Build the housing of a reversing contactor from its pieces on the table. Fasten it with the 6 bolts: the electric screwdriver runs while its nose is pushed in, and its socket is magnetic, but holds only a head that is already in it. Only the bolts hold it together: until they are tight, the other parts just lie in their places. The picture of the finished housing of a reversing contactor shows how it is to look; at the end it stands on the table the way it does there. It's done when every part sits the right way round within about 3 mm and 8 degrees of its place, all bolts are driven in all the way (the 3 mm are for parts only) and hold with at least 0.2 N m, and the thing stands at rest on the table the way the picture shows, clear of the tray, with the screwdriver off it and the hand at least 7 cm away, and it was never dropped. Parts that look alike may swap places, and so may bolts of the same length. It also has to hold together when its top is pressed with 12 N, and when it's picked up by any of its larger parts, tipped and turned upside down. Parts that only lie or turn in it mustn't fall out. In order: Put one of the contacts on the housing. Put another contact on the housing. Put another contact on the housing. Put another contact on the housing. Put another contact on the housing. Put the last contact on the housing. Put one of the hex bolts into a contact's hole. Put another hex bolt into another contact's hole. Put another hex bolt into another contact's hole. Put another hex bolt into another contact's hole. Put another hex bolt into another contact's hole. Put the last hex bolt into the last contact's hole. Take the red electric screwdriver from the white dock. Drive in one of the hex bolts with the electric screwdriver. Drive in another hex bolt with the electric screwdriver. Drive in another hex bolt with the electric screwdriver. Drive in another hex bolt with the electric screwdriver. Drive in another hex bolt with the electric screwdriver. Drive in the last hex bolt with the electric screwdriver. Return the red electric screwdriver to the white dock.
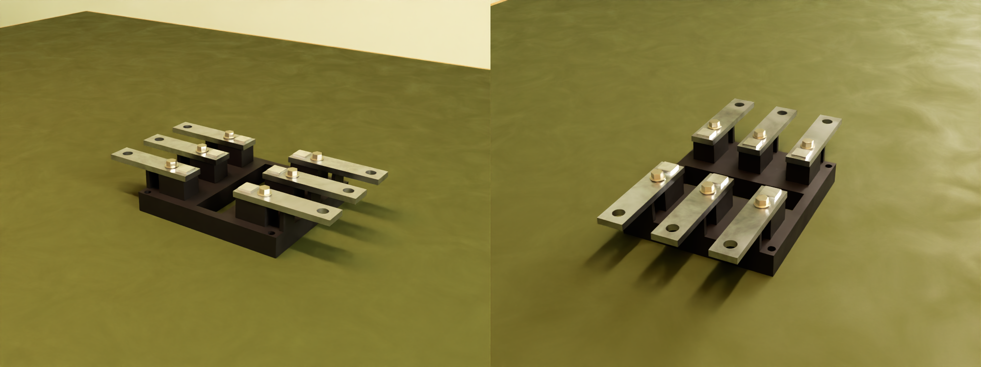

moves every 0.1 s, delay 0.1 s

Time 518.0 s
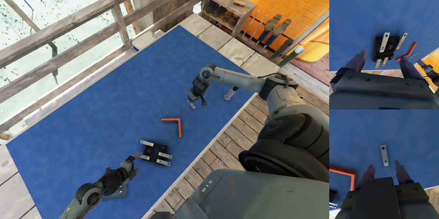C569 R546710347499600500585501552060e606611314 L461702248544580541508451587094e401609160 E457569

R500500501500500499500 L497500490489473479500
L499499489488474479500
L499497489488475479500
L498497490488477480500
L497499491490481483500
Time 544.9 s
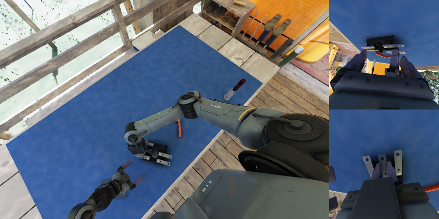C569 R465715265499600499525501597019e525627304 L460701239554567551431500572094e405609145 E457569

hold
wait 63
R500500501
hold
R500501501
hold
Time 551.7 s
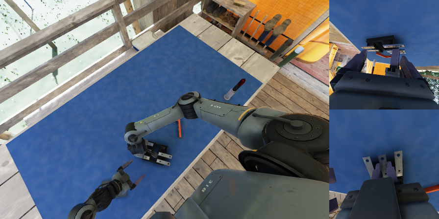C569 R464716265499600499525501597019e525627304 L460701239554567551431500572094e405609145 E457569

R500502500
R500502500
hold
R500501500
R500502500
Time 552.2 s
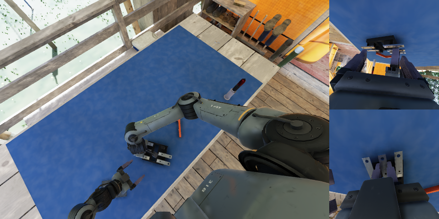C569 R464717265499600499525501597019e525627303 L460701239554567551431500572094e405609145 E457569

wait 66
R500501501500500500514
R500501501500500500512
hold
hold
hold
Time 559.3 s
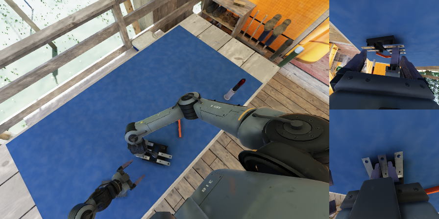C569 R464717265499600499525501597030e525627303 L460701239554567551431500572094e405609145 E457569

hold
hold
hold
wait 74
E501500
E516500
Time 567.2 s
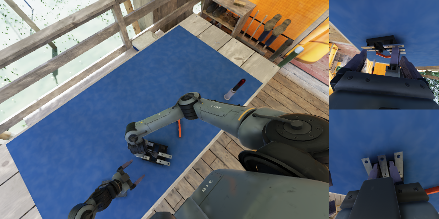C569 R464718265499600499525501597031e525627303 L460701239554567551431500572094e405609145 E457569

E544499
E577499
E604498
E618498
E616498
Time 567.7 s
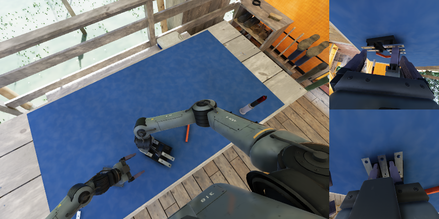C568 R474715274499600499545501589031e542624298 L464698249563567539448500585094e390606169 E472569

E596498
E562499
hold
hold
hold
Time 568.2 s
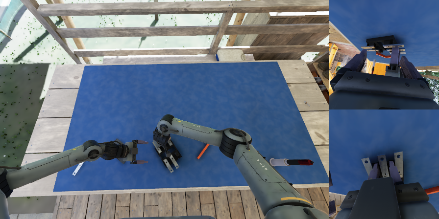C568 R494719279498600500584501555031e565628266 L473702263574567502497500600094e369610230 E499568

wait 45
L500500500500500500475
R500499500 L498500500501501500500
R499497500500500501528 L494501500502502501466
R499490501 L483503497507507504500
R499481501500500500540e502490509 L469505494513513507500e489483497
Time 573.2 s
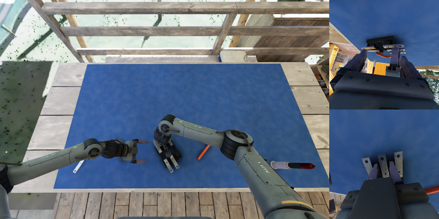C568 R495718279498600500585502553031e566628264 L472702263574567500501499600094e368609233 E500568

R501477500499498501540e506484515 L456505493516518510500
R504477500498494503540e513481515 L447503494518521512500
R511483500497488506533e524480513 L445505493519523512500
R517492498496480510500 L445508491518525512500
R522498498496475513500 L447508490516525512500
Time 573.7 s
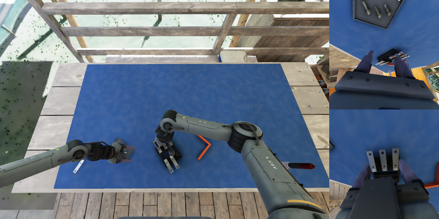C568 R497707279492600498579507561090e572620271 L447705260560580500538472588060e361597228 E500568

R523499500497473515500 L446506489515526512500
R522498502498473516500 L445504489514527512500
R521498503499473517500e536487492 L444503491513527512500
R522498502501474518500 L445504492512528512500
R523498502502474519500 L447504492510529512500
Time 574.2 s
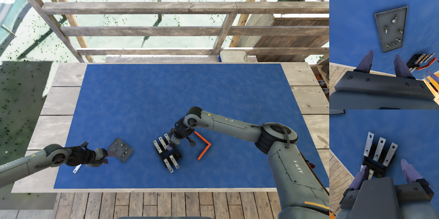C568 R509706279470594483535528590094e595614267 L417707254539592499581466548060e355586219 E500568

R523497500503475519500 L447503491509529512500
R523496501505476520500 L445502492508529512500
R523497500506476521500 L443503492506529512500
R524497500507477521500 L443505493505530512500
R523496500508480520500 L446506493504529512500
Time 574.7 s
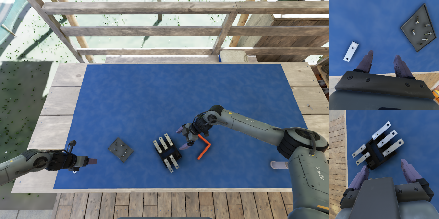C569 R521704279448580469479523595094e608609262 L387709250517599499598483492060e353578213 E500568

R521496500508483519500 L451506492502526511500
R515497500506488514500 L465505494501519508500
R508499500503493507500 L480503497501510505500
R502500500501497503500 L492502499500504502500
L498501499
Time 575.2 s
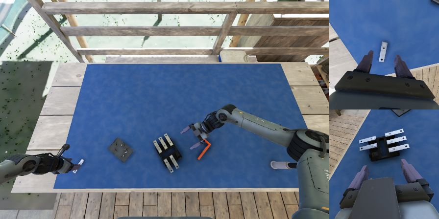C569 R531702279436567462450502586094e612607260 L364712246500600500588500453060e352576210 E500568

R500500500
L500500500500500500500
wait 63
L500503499500500500478
L499508497
L498516496500499500500
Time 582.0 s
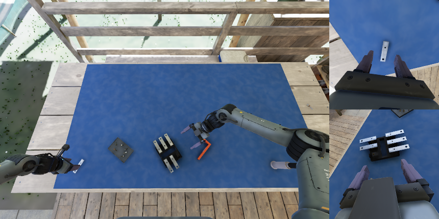C568 R531702279436566461449501586094e612607260 L364713246499600499587500452060e353577211 E500568

L496526495500498500500
L497529495500498500500
L498523496
L499516497e503510509
L500510498
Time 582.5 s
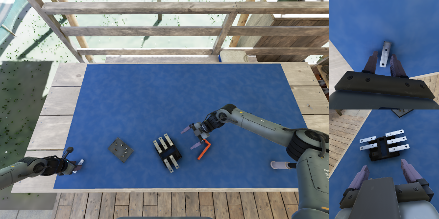C568 R531702279436566461449501586094e612607260 L362725243500600499589500454038e354585215 E500568

L501505500
hold
hold
L500502499500500500470
hold
hold
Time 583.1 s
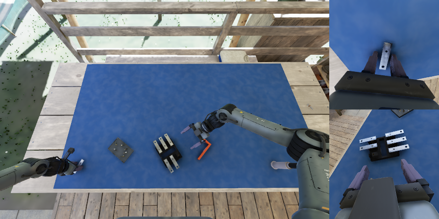C568 R531702279436566461449501586094e612607260 L362727243500600500589500454038e355586217 E500568

hold
hold
L500502499
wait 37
L500501499
L500499499
L500493499
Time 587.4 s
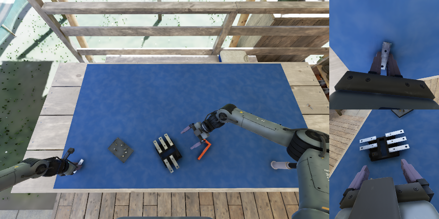C568 R531701279436566461449501586094e612607260 L362727243500600499589500454019e355586217 E500568

L501483500
L503476500500499500500
L509474500500498500500
L520476501500496500500
L535480503500494500500
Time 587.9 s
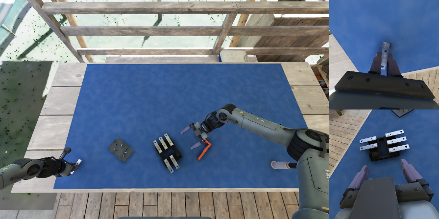C568 R531701279436566461449501586094e612607260 L365716243499600500590500456019e353579212 E500568

L545484503500492500500
L551487503500491500500
L552488502499490500500
L550488503499490500500
L550488504500491500500
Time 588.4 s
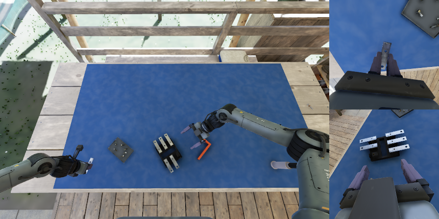C569 R531701279436566461449501586094e612607260 L391707244499600499596501471019e353579213 E500568

L551490504500491499500
L553492505500490499500e510522528
L553493506500490500500
L552494506500490501500
L552495504500490500500
